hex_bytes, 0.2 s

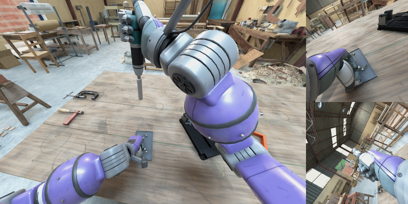R -100 11 280, -97 -17 18, 19 -3 98, 0, tips 65 96 80, 22 35 62, 5 31 60, -12 30 57. L -51 513 209, 20 98 -1, -6 0 -100, 4, tips 17 -33 106, 18 -61 108, 6 -44 74, -10 -40 66. Base. Head 10 42. Camera 514, 0 67 74, 100 0 0

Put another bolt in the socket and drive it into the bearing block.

800800800800800800FFF8008008008008008008008008008008008008007FE814800800800F44800800800800800800800800800800800800800800800800800
